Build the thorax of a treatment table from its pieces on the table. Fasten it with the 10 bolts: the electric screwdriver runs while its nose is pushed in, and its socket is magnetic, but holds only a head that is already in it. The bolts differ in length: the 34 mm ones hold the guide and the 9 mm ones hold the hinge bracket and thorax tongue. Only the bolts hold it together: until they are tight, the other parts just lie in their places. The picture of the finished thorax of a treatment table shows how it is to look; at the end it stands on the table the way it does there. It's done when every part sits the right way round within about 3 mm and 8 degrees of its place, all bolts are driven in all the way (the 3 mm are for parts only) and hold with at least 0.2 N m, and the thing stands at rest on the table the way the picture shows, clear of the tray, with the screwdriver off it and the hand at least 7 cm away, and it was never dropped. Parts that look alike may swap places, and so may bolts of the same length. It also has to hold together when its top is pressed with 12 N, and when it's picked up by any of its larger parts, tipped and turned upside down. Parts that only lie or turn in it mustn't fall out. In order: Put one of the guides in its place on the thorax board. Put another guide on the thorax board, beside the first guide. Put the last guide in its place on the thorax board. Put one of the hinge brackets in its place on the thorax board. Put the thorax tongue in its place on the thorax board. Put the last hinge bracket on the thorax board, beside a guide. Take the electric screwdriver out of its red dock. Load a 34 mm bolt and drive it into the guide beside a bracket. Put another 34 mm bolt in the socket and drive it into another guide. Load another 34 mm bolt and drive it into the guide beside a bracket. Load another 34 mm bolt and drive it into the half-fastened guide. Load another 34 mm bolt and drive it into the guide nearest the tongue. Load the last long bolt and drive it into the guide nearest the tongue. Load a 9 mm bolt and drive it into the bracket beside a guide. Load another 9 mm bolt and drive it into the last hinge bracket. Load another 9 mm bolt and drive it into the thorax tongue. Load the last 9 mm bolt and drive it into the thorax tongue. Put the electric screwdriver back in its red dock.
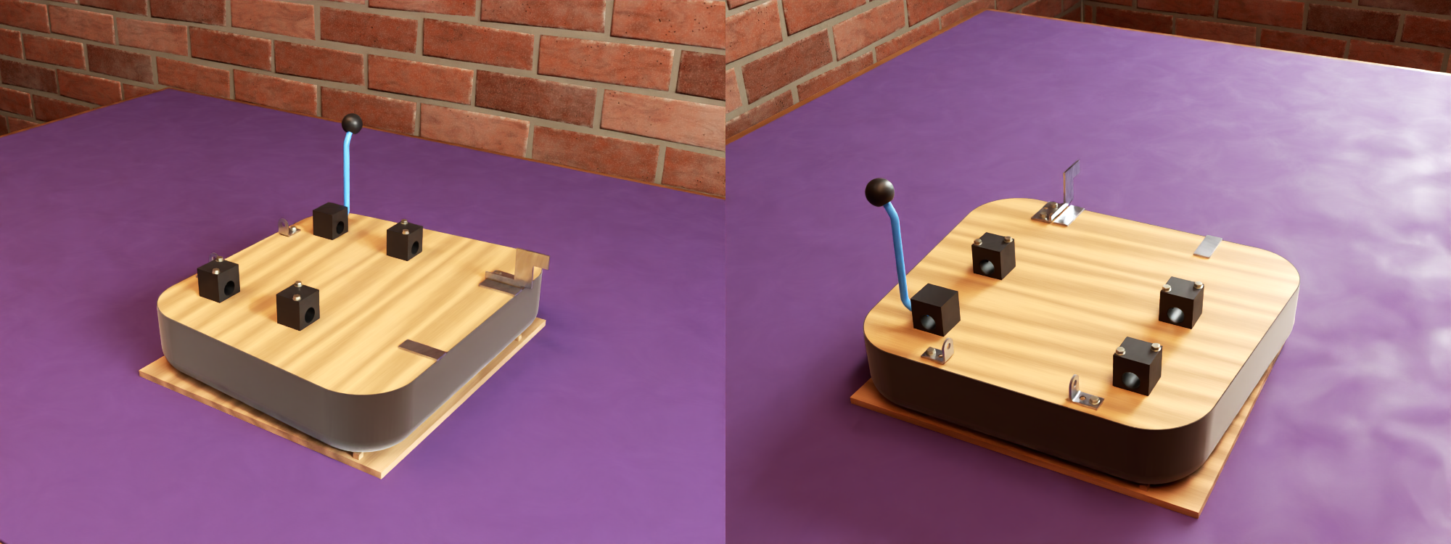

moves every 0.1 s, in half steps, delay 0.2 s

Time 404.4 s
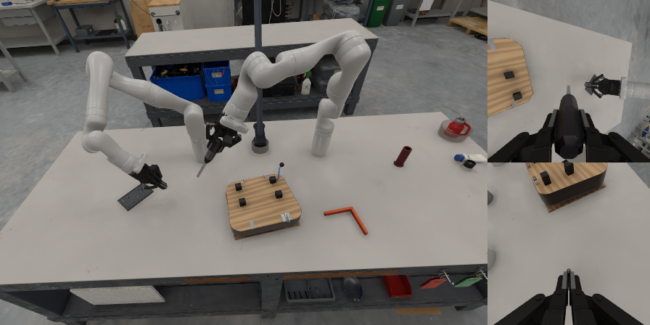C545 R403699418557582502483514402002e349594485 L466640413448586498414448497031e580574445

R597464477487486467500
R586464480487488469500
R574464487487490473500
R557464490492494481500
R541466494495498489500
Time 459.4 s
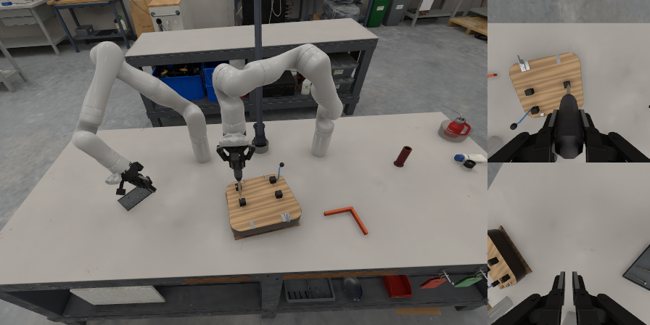C545 R387700415544590501417540539011e371578471 L486653402500600499400500497031e550582448

R454522502521554516500
R454524502520554518500
R452524501518556518500
R449526503516556518500
R449524503514556517500
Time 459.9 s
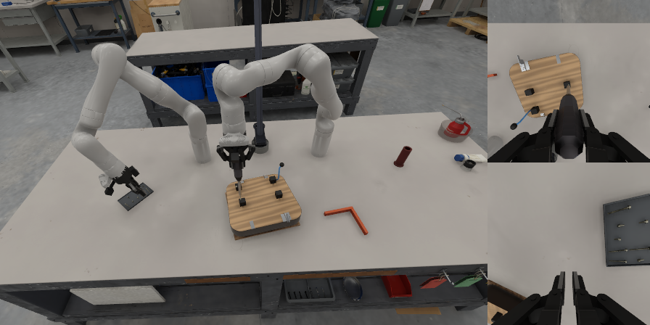C545 R374707415531595501444517581011e376576465 L486653402500600499400500497031e550582448

R454522502512556517500e514502477
R454522502512558517500
R456522502510558517500
R458522502508558517500
R457522504506558517500
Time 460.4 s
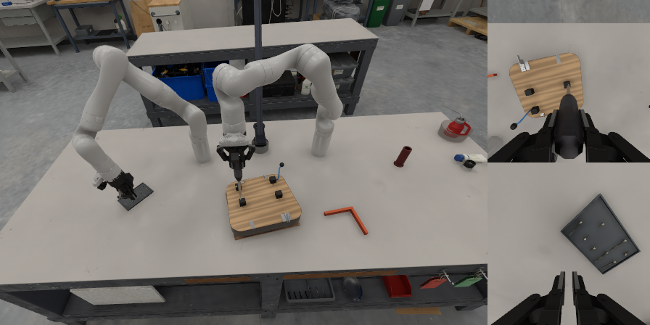C545 R361713416517599500492501600011e380577459 L486653402500600499400500497031e550582448

R457520504504556517500
R459520504503552514500
R466520503501542512500
R474522503501532510500
R486522501501518506500
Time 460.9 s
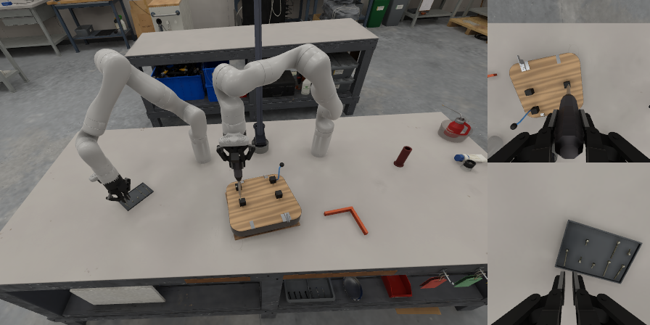C545 R350719417504600500542499591011e385578451 L486653402500600499400500497031e550582448

R496522502
R500514502
R500504500
hold
hold
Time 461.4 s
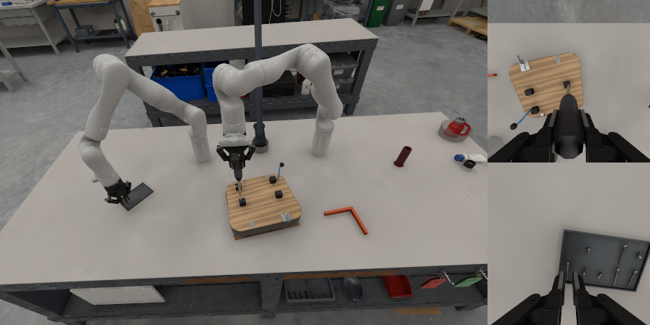C545 R348723417500600500552500585011e384581447 L486653402500600499400500497031e550582448

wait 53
R500502500 L500500500
R500510502 L498506500
R500518502 L498512498
R500520502 L498514498
R500518500 L500510498
R502514500 L500504500
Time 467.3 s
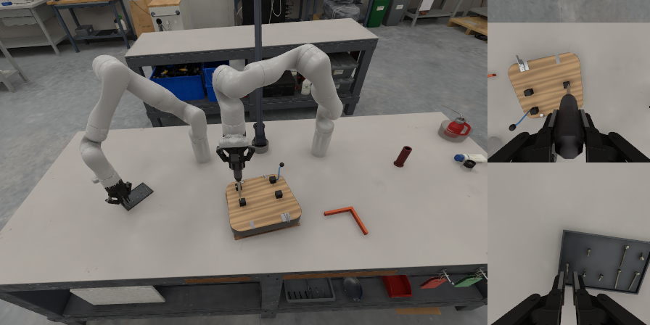C545 R348725417500600500552500586011e384582446 L485654402500600499400500497031e550582448

R502510500
hold
hold
R500504500500500500503
R500504500500500500503
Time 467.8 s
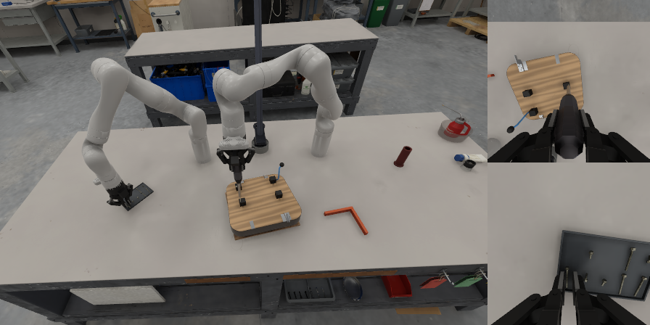C545 R348728417500600500552500586010e382583445 L485656402500600499400500497031e551582447

R500504500500500500503
R500504498500500500496
hold
hold
R502504502500500498500
hold
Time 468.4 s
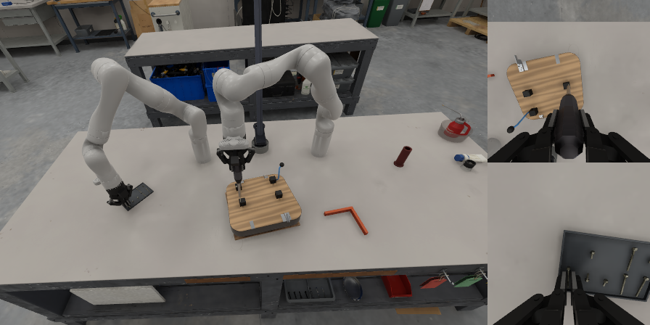C545 R348728417499600500552501586005e383583445 L485656402500600499400500497031e551582447

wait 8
R504502502 L498500500
R506500505 L496504500
R503502506 L496508500
R495504506 L498510500
R492506503 L500510500
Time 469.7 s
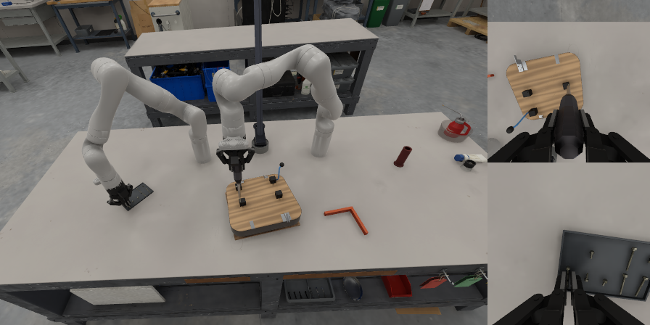C545 R348728417500600500552501585006e382583445 L485656402500600499400500497031e550582447

R496506502 L502514500
hold
L500512500
hold
R500504500500500500495
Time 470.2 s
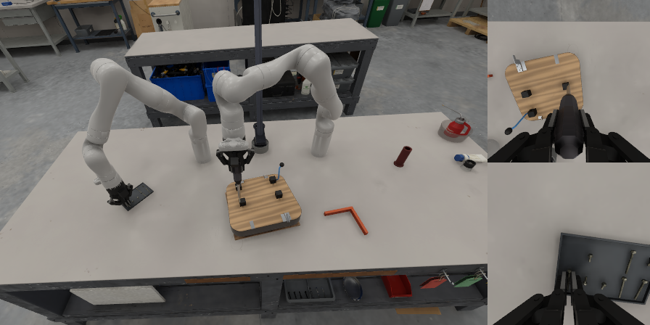C545 R347729418500600500552500585005e381583445 L485658402499600498400499497031e550582447

hold
hold
hold
hold
hold
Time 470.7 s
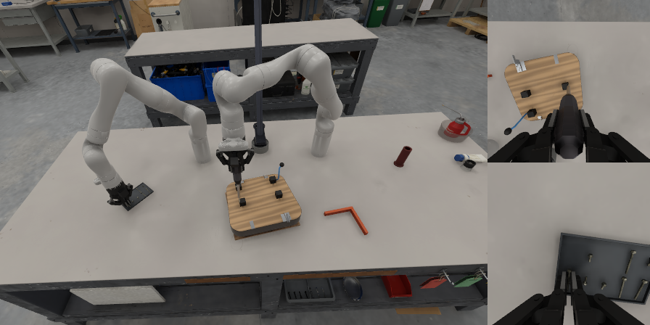C545 R347729418500600500552500585005e381583445 L485658402499600498400499497031e550582448

hold
hold
hold
hold
hold
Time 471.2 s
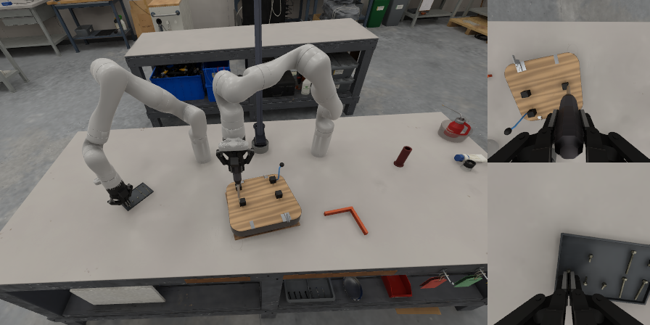C545 R347729418500600500552500585002e381583445 L485658402499600498400499497031e551582448

hold
hold
hold
hold
L502510500
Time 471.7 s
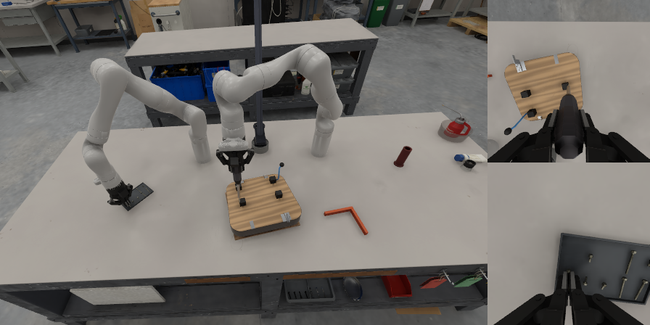C545 R347729418500600500552500585002e381583445 L485658402499600498400499497031e551582448

L504508500
L506504503
L504500502
L504496500
L502492500
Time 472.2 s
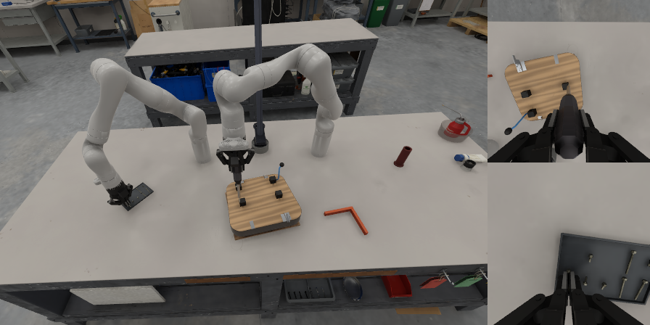C545 R347729418500600500552500585002e381583445 L485657402499600498400499497031e551582448

L502486500
hold
hold
hold
L500498500
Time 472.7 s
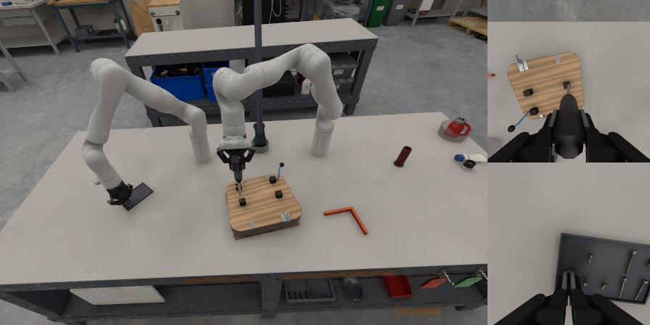C545 R347729418500600500552500585002e381583445 L486656402500600499400500497031e551582448

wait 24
L498498500
L496502500
hold
hold
L500498498
hold
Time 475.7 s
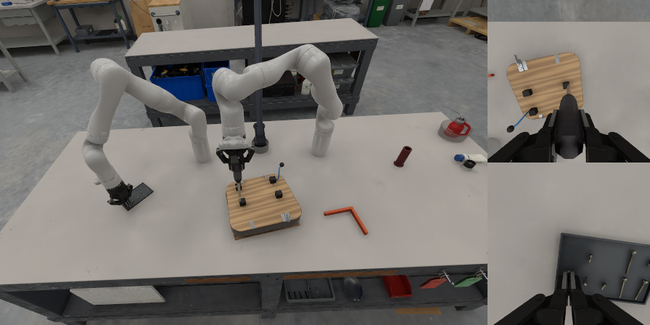C545 R347729418500600500552500585002e381583445 L485656402500600499400500497031e550582448

hold
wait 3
L500500500
L500504500
L500508498
L502508498
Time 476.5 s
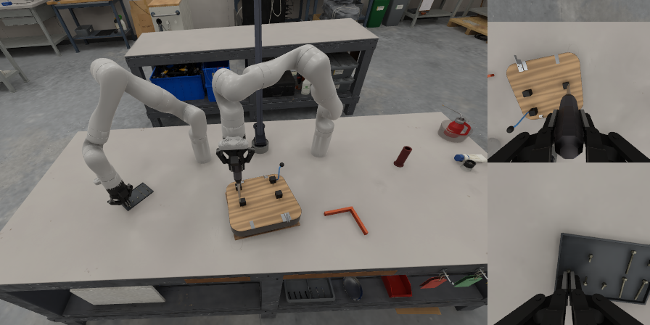C545 R347729418500600500552500585002e381583445 L485656402500600499400500497031e550582447

L502508500
L502512500
L500512500
hold
hold
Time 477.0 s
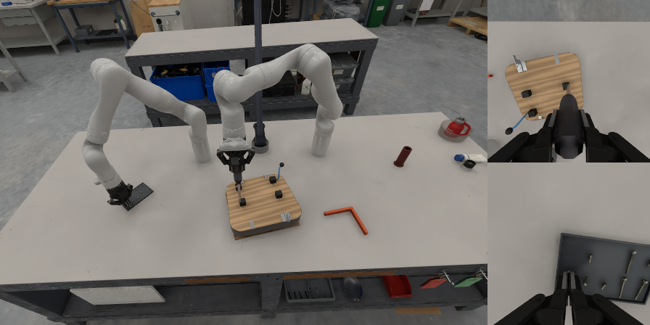C545 R347729418500600500552500585002e381583445 L485657402499600498400499497031e551582448

hold
hold
hold
L500498500
hold
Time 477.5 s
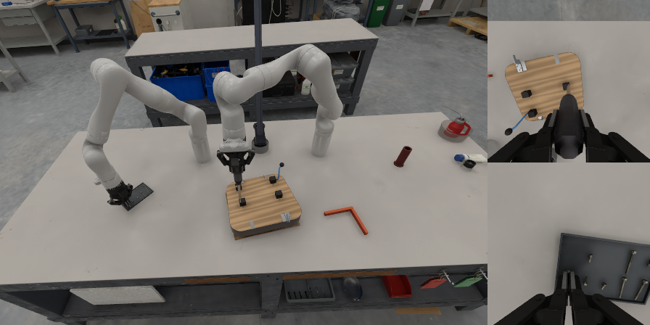C545 R347729418500600500552500585002e381583445 L485659402500600499400500497031e550582447

L500496500
L500492500
L500486500
L498482500
L498484500
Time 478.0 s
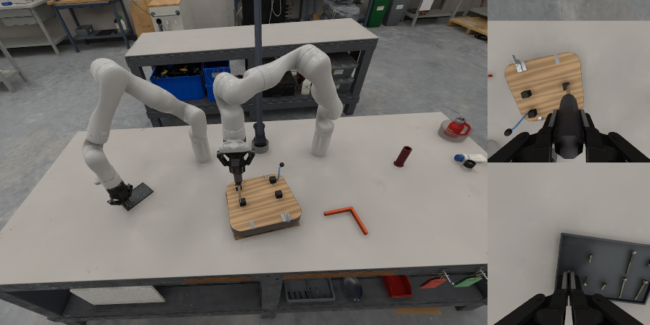C545 R347729418500600500552500585002e381583445 L485659402500600499400500497031e551582447

L500488500
L502494500
hold
hold
hold
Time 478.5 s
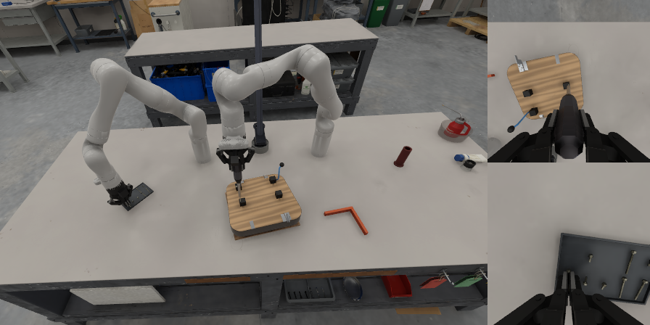C545 R347729418500600500552500585002e381583445 L485656402500600499400500497031e550582447

hold
hold
hold
hold
hold
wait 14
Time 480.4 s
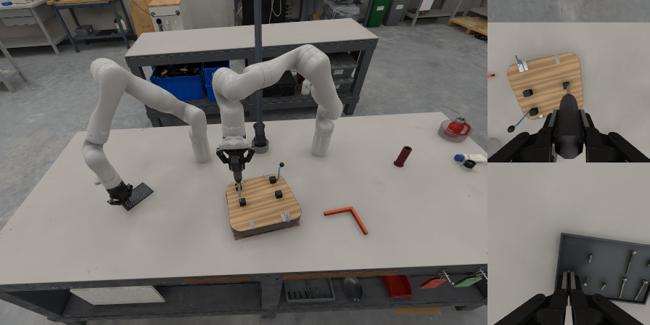C545 R347729418500600500552500585002e381583445 L485656402500600499400500497031e550582447

hold
hold
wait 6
L500500500
L498502500
hold
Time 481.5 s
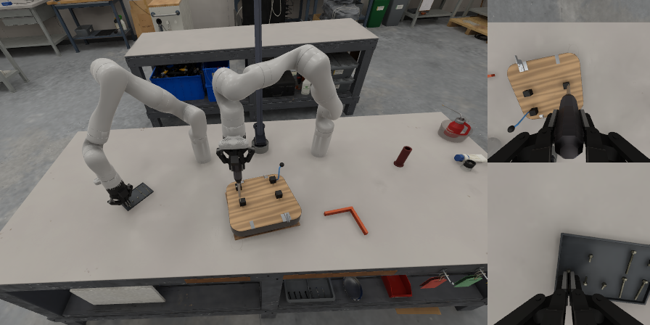C545 R347729418500600500552500585002e381583445 L485656402500600499400500497031e550582447

hold
hold
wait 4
L502500500
L502504500
L502506500
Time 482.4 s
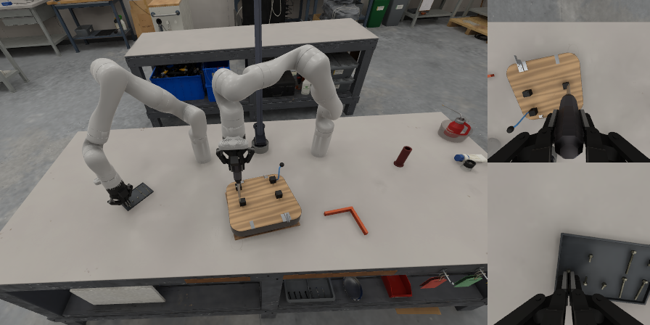C545 R347729418500600500552500585002e381583445 L485656402500600499400500497031e550583447

L500506502
L500504502
L498506500
L500506500
hold
